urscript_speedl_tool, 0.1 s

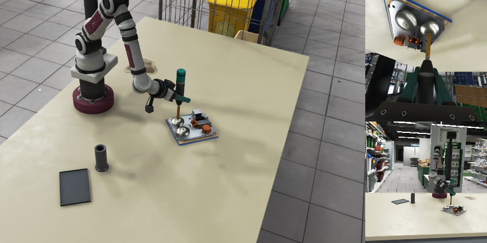R 68 924 1251, 64 58 51, -63 0 78, 33. Camera 1820, 4 64 77, 100 -7 0

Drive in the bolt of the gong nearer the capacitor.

speedl(in_tool([0.009, 0.001, 0.006, 0.00, 0.00, 0.00]), a=5)
rq_move(255)
